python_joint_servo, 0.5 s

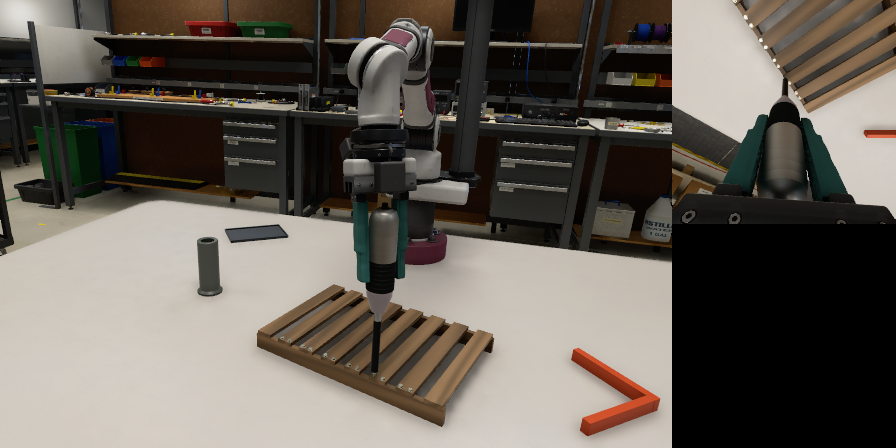R joints -1 50 52 -16 81 -59, 569 35 187, 16 11 -98, -57 82 0, 36. Camera 1126 136 428, -91 -27 -31, -29 96 3
arm.servo_j([-0.015, 0.881, 0.911, -0.286, 1.410, -1.024])
arm.gripper.move(0.036)

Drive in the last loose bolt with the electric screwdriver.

arm.servo_j([-0.015, 0.877, 0.925, -0.281, 1.397, -1.020])
arm.gripper.move(0.000)
